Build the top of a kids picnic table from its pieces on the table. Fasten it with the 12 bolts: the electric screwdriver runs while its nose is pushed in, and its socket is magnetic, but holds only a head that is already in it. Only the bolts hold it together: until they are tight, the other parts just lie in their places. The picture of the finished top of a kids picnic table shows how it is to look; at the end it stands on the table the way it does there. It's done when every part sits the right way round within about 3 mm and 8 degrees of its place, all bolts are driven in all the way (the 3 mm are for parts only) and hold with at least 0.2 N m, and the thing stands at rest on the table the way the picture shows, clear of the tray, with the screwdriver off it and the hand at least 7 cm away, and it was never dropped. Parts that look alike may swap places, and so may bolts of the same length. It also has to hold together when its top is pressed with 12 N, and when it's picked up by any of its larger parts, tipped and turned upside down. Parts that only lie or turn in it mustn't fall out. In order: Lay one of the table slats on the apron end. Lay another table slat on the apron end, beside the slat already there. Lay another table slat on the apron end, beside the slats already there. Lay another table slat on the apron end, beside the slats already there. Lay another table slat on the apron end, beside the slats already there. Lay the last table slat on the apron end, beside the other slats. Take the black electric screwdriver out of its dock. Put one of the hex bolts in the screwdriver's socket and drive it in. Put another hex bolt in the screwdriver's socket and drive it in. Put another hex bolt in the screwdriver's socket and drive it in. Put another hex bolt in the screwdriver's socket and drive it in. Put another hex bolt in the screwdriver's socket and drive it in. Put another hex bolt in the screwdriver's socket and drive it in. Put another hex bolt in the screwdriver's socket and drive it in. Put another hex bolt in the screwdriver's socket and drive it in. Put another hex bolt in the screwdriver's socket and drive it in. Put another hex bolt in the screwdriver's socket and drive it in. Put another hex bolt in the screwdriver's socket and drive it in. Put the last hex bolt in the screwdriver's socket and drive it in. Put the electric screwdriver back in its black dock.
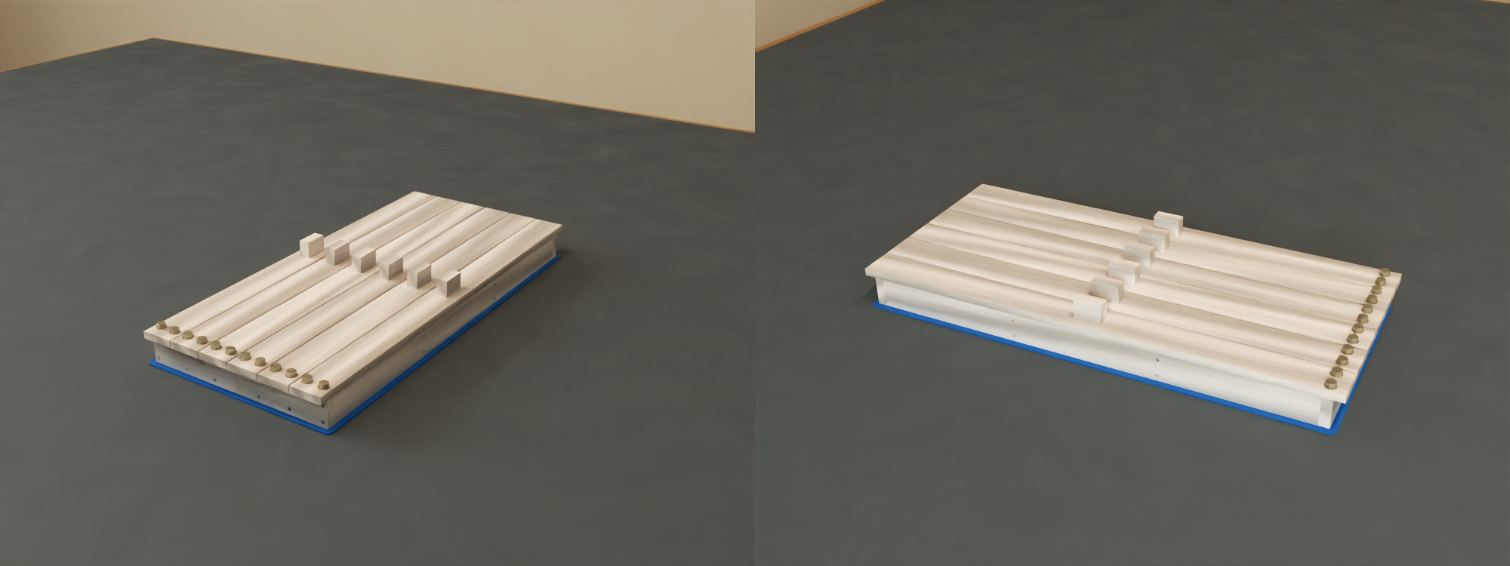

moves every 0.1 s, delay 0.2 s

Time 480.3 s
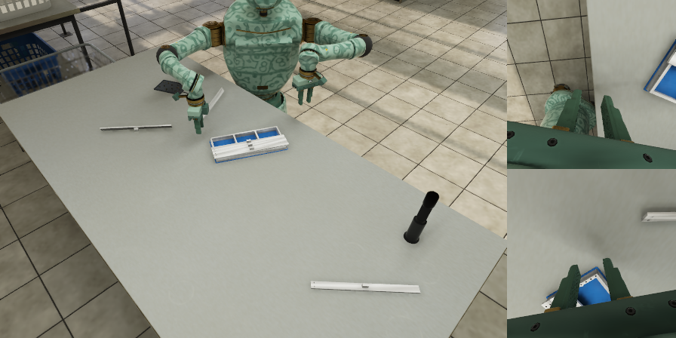C545 R441730538499600500506500600034e407680601 L553720570499600503409500459030e614674608

R450499511500466500500
R449499510500465501500
R449500509500465501500
R449500510500465500500
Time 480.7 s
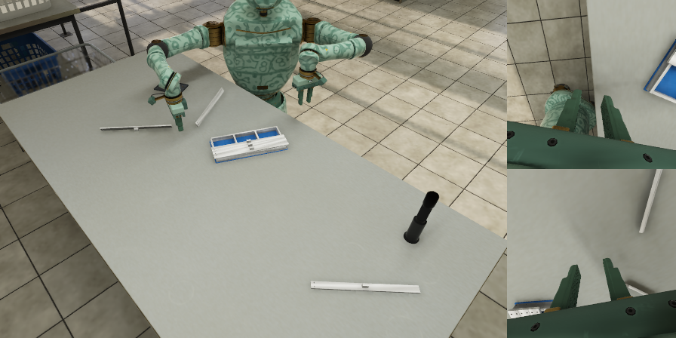C545 R419731543499600500456500590034e396678611 L553720570499600503409500459030e614674608

R449500512500465500500
R449499512500465501500
R450499511500466501500
R451499511500466500500
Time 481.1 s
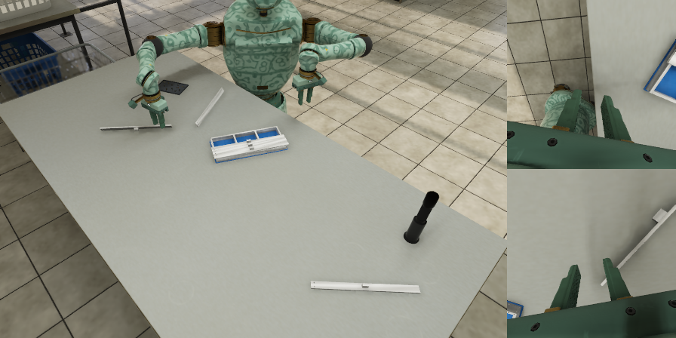C545 R394731548499600499413500550034e387677621 L553720570499600503409500459030e614674608

R453501510500468500500
R460505509500473501500
R471510506500479501500
R483514504500487500500
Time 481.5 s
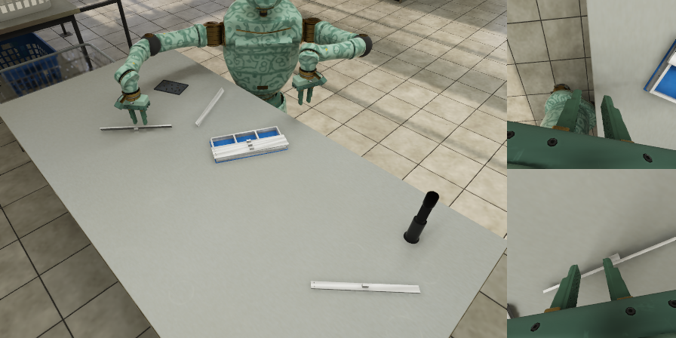C545 R376732552500600499401500511034e385677624 L553720570499600503409500459030e614674608

R492514502500494500500
R497510501
R500507500
hold
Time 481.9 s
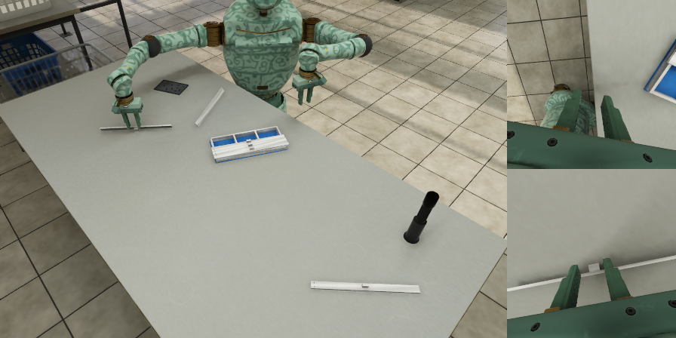C545 R369737554500600499400500494034e385679624 L553720570499600503409500459030e614674608

hold
hold
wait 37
R500501501
R500503501
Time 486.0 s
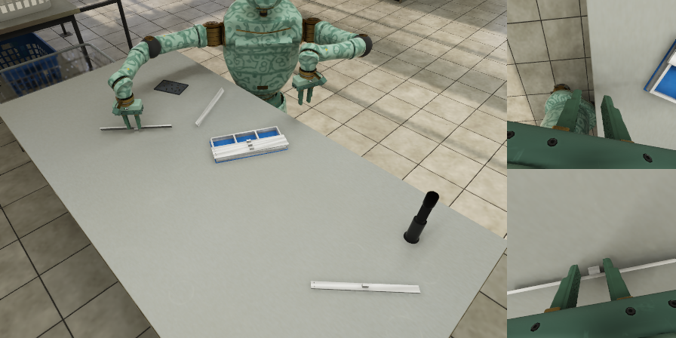C545 R369739553500600499400500495034e385680624 L553720570499600503409500459030e614674608

R499504501
R499505503
R500504506
R500502508
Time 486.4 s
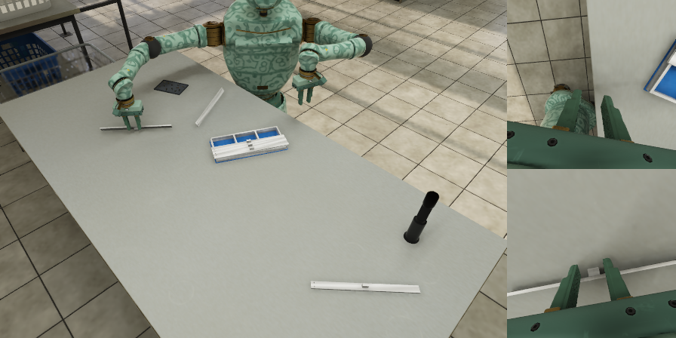C545 R369740554500600499400500495034e385680624 L553720570499600503409500459030e614674608

R500500509
R500499509
R499499509
R499499509
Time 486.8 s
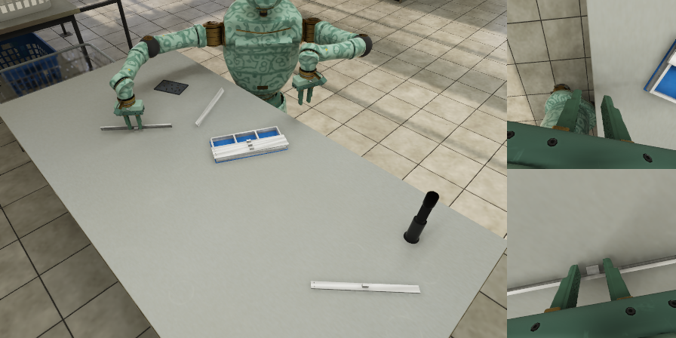C545 R369741557499600499400499495034e383681627 L553720570499600503409500459030e614674608

R500499510
R500499510
R499499510
R499499509
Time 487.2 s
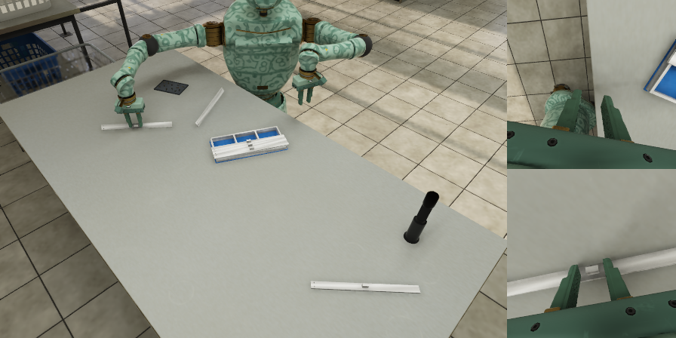C545 R369741561499600499400499495034e380681632 L553720570499600503409500459030e614674608

R499499507
R500499505
hold
hold
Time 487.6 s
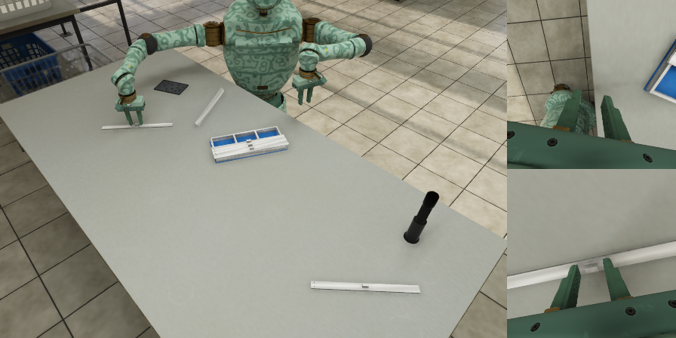C545 R369741564499600499400499495034e379681635 L553720570499600503409500459030e614674608

R500500501
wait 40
R500502501
R500505501499500500500
R501506502
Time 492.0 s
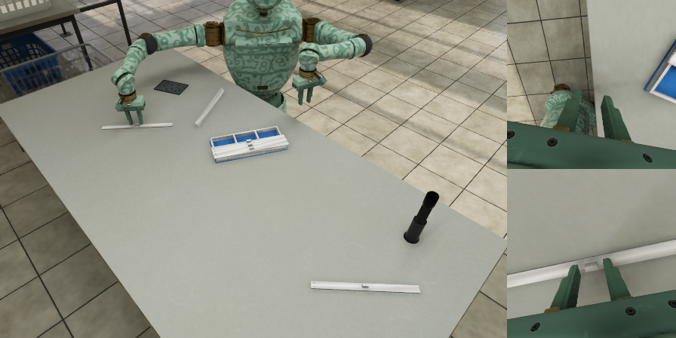C545 R369741564499600499400499495034e378681636 L553720570499600503409500459030e614674608

R501504502
hold
hold
R500499501500500500466
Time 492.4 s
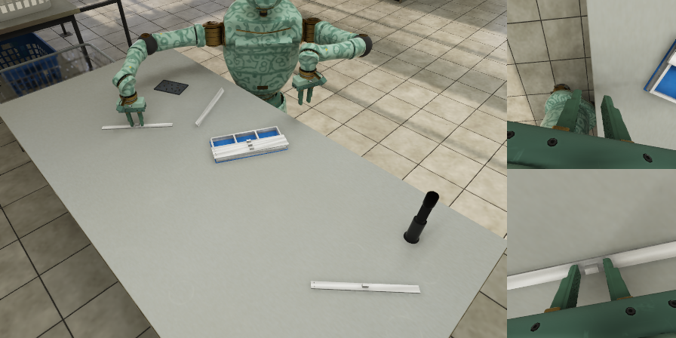C545 R369744565500600498400499495034e378682636 L553720570499600503409500459030e614674608

hold
hold
hold
hold
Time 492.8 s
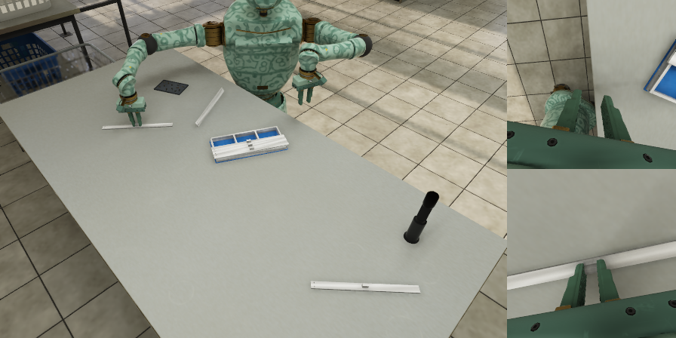C545 R369744565500600498400499495017e378682637 L553720570499600503409500459030e614674608

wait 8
R500498500
R500494500
R500489500
R500482500
R503477500
R512476498
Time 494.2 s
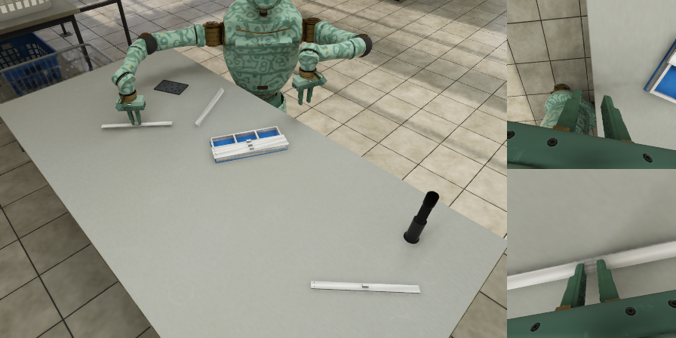C545 R369739565500600498400499495017e378681637 L553720570499600503409500459030e614674608

R523480495500499500500
R535487492500498500500
R543493491500498500500
R548497490500498500500
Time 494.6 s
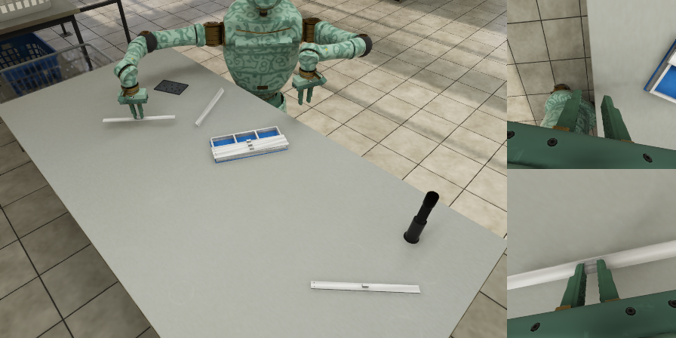C545 R376732563499600498400499494017e378679636 L553720570499600503409500459030e614674608

R550498489500497500500
R548498488500497500500
R547499487e513494479
R548500487500498499500
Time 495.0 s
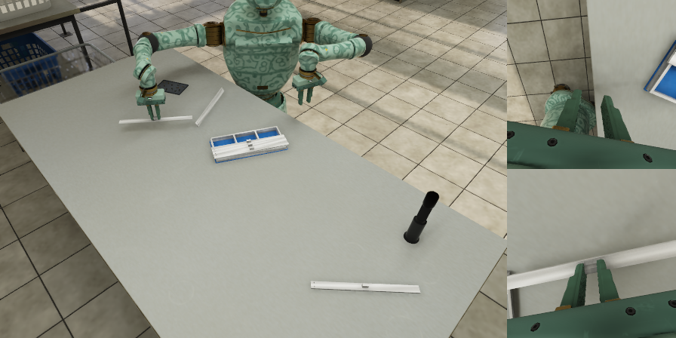C545 R396731558499600498401498490017e381678630 L553720570499600503409500459030e614674608

R551500488500497499500
R551499489500497500500
R550499489500497500500
R547500488
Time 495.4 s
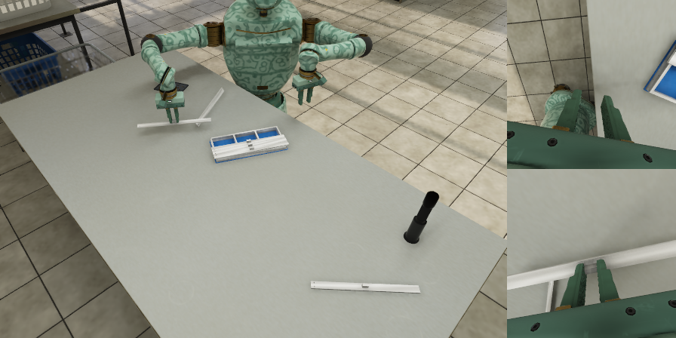C545 R419731552499600499401499486017e390676617 L553720570499600503409500459030e614674608

R546501488499498499500
R547500488499498500500
R550498489499497500500
R552498489
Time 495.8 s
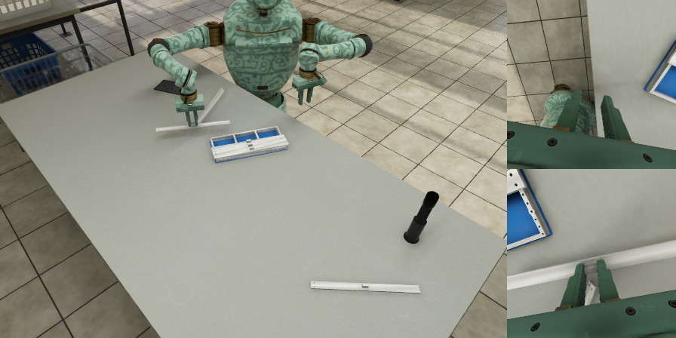C545 R437731547499600498401499483017e397676609 L553720570499600503409500459030e614674608

R550499488500498500500
R548499488500497500500
R548499489
R548498489499498499500
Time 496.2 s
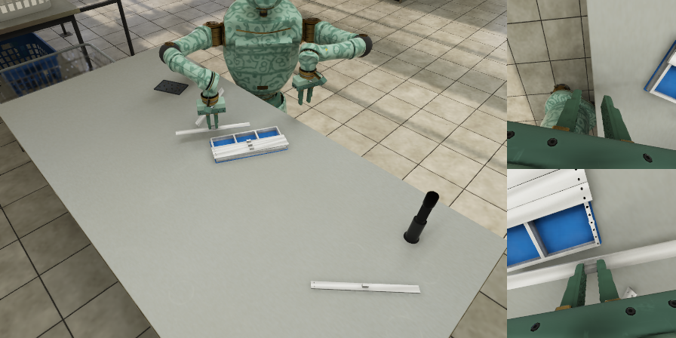C545 R461731541499600499402498479017e416676597 L553720570499600503409500459030e614674608

R547497488499497499500
R546498489499497500500
R541501492499498500500
R532505495
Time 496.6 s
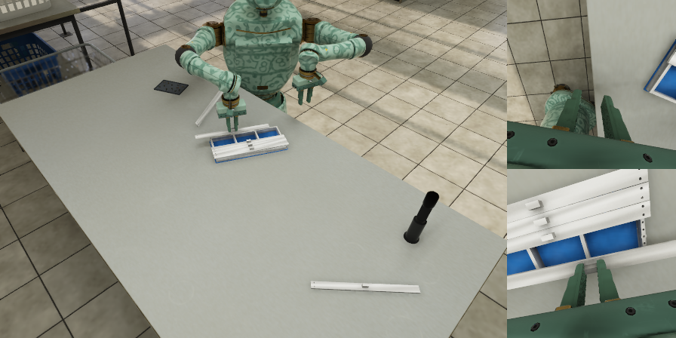C545 R479730536499600499403499476017e429676591 L553720570499600503409500459030e614674608

R521509496499499500500
R510511498
R503510499
R500508500
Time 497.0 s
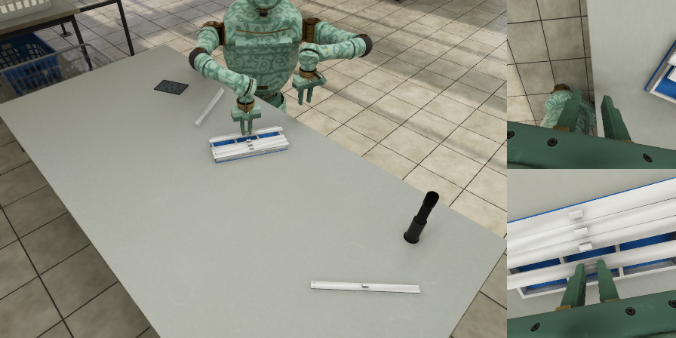C545 R491733534499600498403499474017e444677589 L553720570499600503409500459030e614674608

R500505501
hold
hold
R500499500
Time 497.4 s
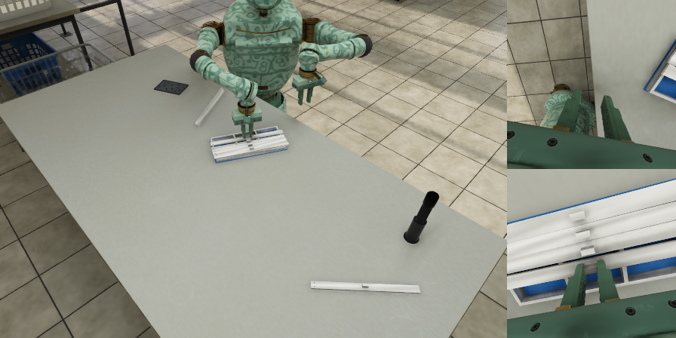C545 R492737534499600498403499474017e444679589 L553720570499600503409500459030e614674608

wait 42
R499500502500499500500
R499501502
R499502501
R500502500
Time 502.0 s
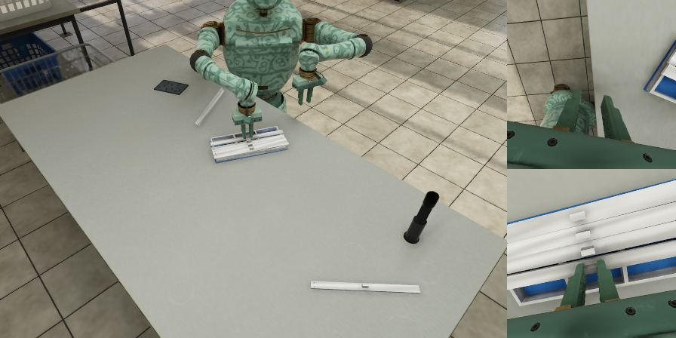C545 R492737534499600498403499474017e444679589 L553720570499600503409500459030e614674608

R500502500
R500502500
R500501500
R500501500
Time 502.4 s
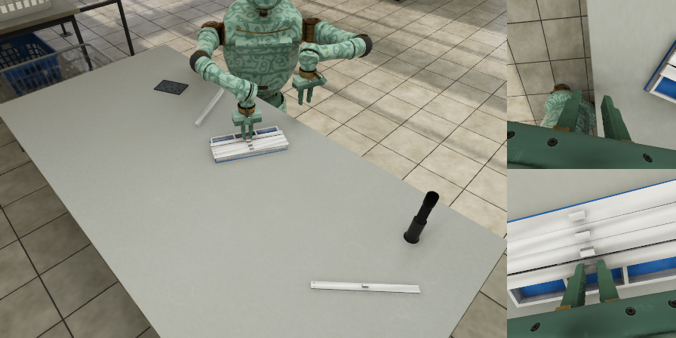C545 R492738534499600498404499474017e444680588 L553720570499600503409500459030e614674608

hold
hold
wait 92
R500500501500500500514
R500500501500500500513
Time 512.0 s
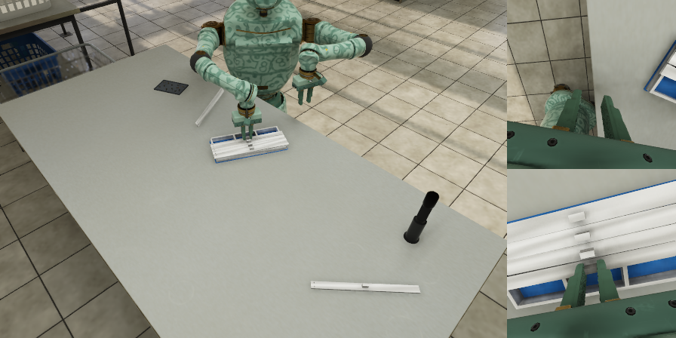C545 R492739533499600498404499474017e445680588 L553720570499600503409500459030e614674608

R500499500
R500497500
R500494501
R499489502
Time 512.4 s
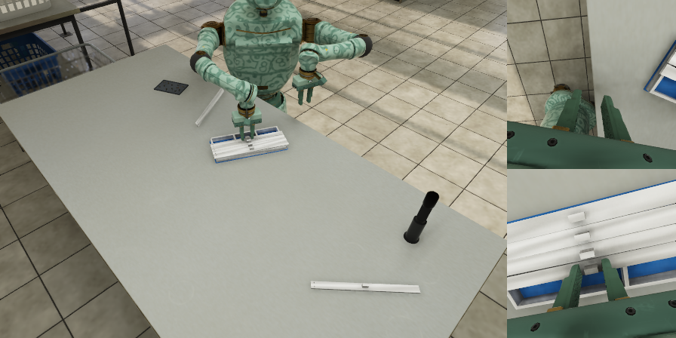C545 R492738533499600498404499474030e445680588 L553720570499600503409500459030e614674608

R496483503
R490481508
R482481514
R473483521
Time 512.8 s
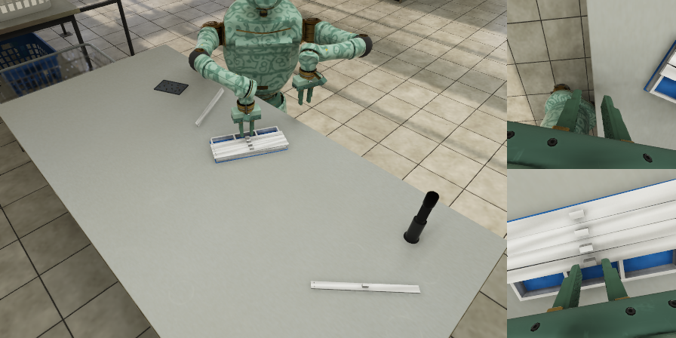C545 R490733534499600498404499473030e444678589 L553720570499600503409500459030e614674608

R466487528
R462489533
R461489535
R462489535
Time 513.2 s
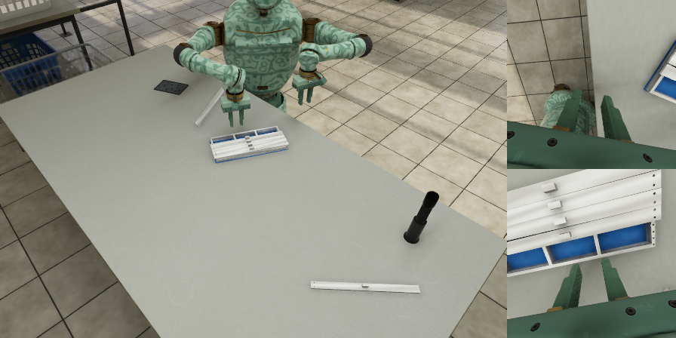C545 R477727546499600497404498473030e422673594 L553720570499600503409500459030e614674608

R463490535
R465490534502500500500
R469491531
R476493525
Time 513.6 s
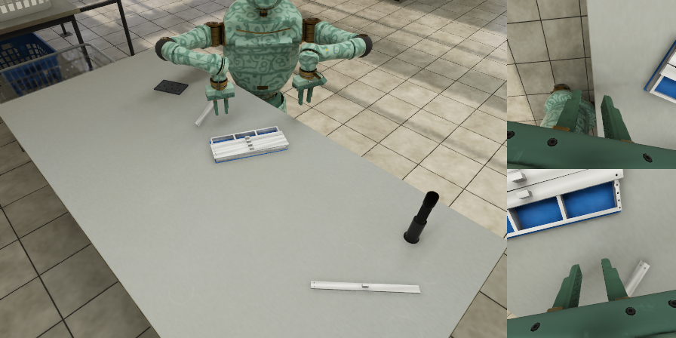C545 R463723559499600497404499474030e408672602 L553720570499600503409500459030e614674608

R483495517
R490497509
hold
hold
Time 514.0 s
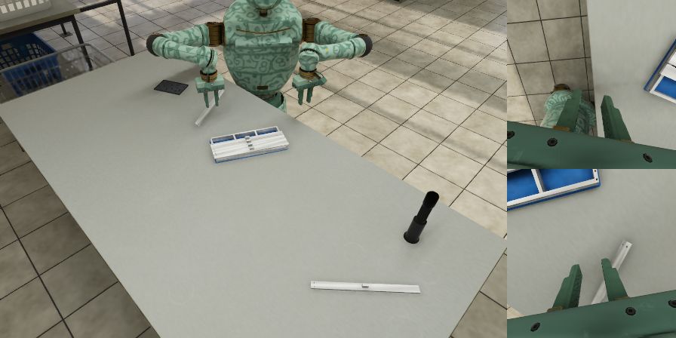C545 R453721568499600498404499473030e396671612 L553720570499600503409500459030e614674608

hold
hold
hold
R501496500 L500496501e500492501
R501489501 L500489502e499479505
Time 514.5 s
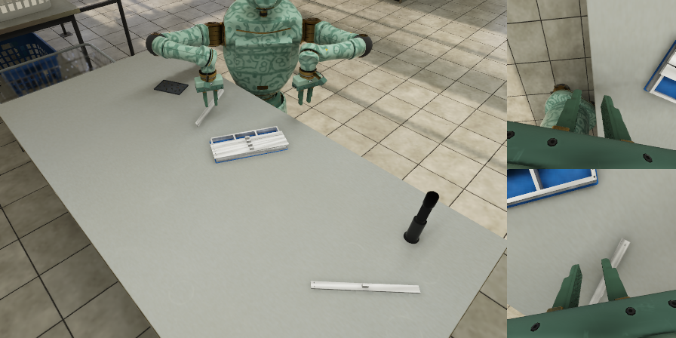C545 R453720568499600498404499473030e396671612 L553720570499600503409500459030e614674608

R501481501499500500500 L500481502499500500500e497468509
R500474502 L500473502e495461512
R500471503 L500471502e494460512
R500469501e505473508 L500469500e492458512
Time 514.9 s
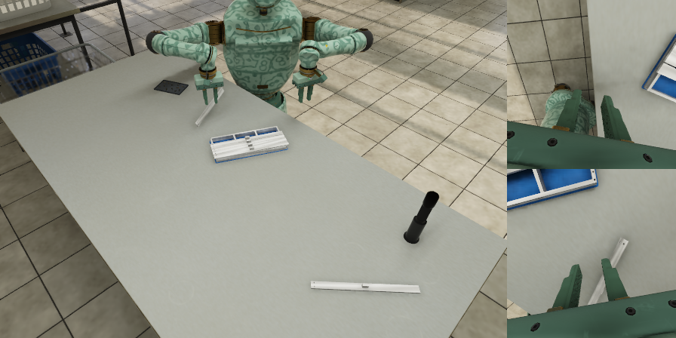C545 R453715568499600498404499473030e397664613 L553714570499600502409500459030e613662611

R500468500e506471508 L500467500e492459512
R500468500e506468508 L500467501e492461512
R500471500e506469508 L500471501e492465510
R500476500e506475507 L500476500e492471508
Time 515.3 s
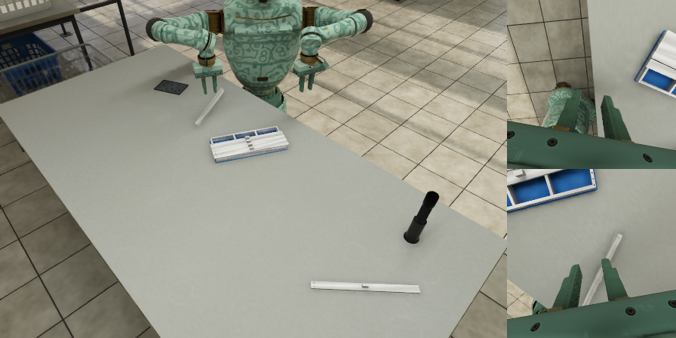C545 R453701568499600498404499474030e400651616 L553700570499600502409500459030e610644616

R500483500e505482505 L500483499e494479506
R500490499 L500490499
R500497499500500500500 L501498500501500500500
R500501500501500500500
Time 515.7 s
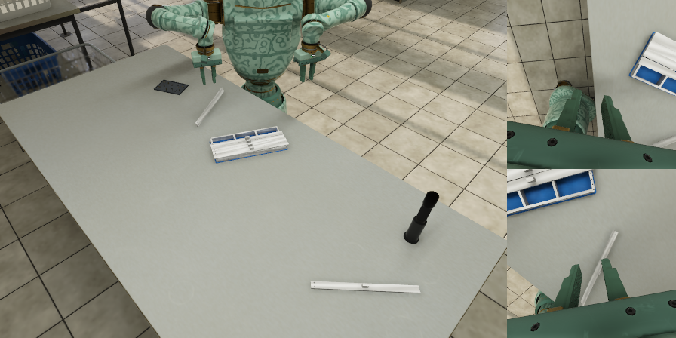C545 R453693568499600498404499473030e401643618 L553692570499600502409500459030e608635619

R500499500
hold
hold
hold
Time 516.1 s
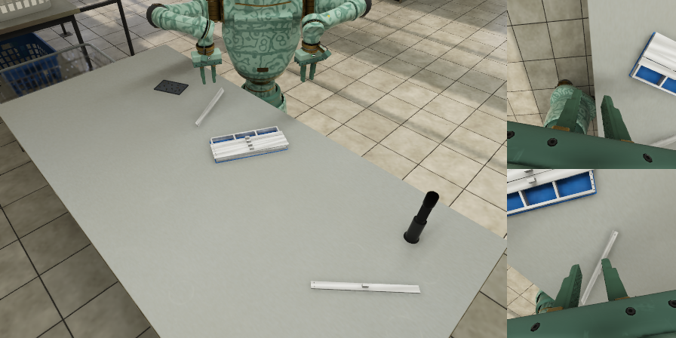C545 R453692567499600499404499473030e402643617 L553692570499600503409500459030e607635618

hold
B502503497
B504506492
B506510487
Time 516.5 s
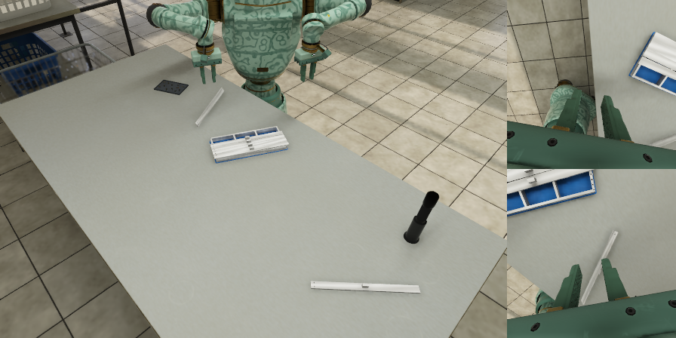C545 R453692568499600499404499473030e402643617 L553691570499600503409500459030e607635619

B508514482
L500499500 B511517477
B514521472
B516524468
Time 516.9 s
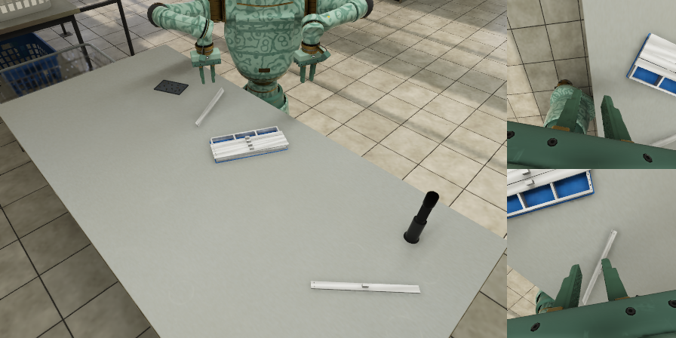C545 R452692568499600499403499477030e403643619 L552691566499600503408500462030e608635613

B517526465
B519529461
B520531458
B521532456
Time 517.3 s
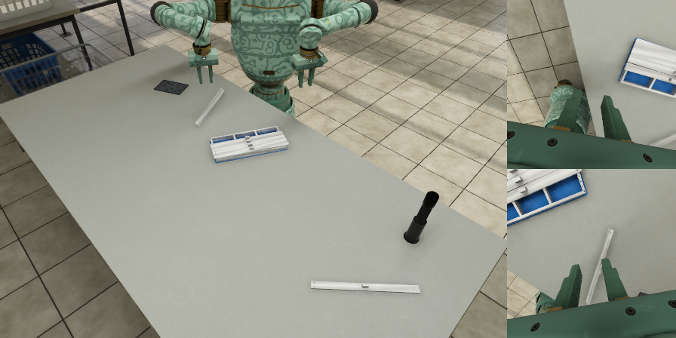C545 R450692567499600499401499486030e405643623 L549691556499600503404500471030e609635598

B523534454
B524535453
B523536452
B523536452
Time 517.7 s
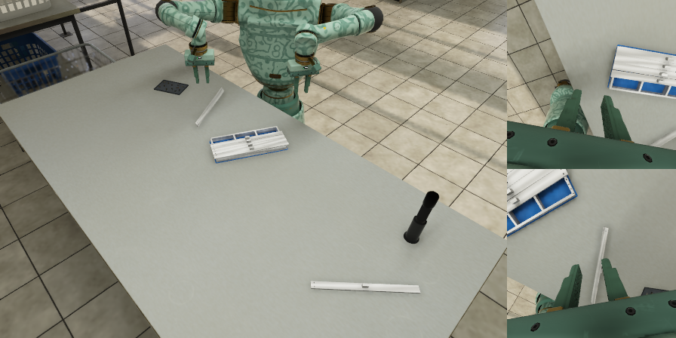C545 R447692567499600499400499499030e409643629 L544691544500600503401500483030e608635577

B524535453
B524535453
B522533456
B520531458
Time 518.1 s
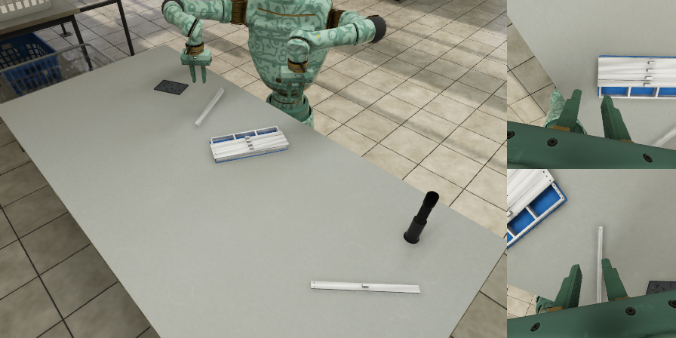C545 R443692568499600499401499513030e415643634 L536691531500600503400500497030e604635554

B519530460
B518528463
B517525466
B514521471
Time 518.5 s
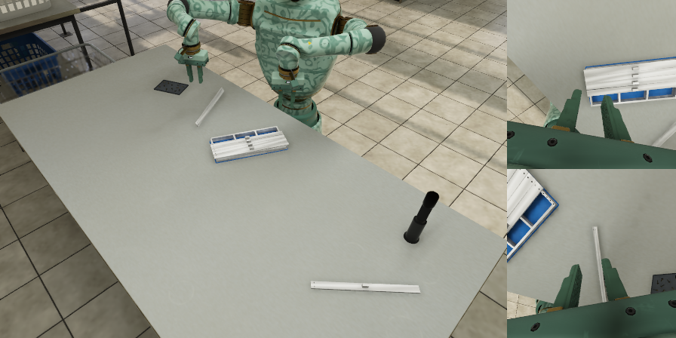C545 R440692569499600499404499527030e422643638 L526691519501600503401500512030e597635531

B512519475
B510516480
B507512485
B505508490
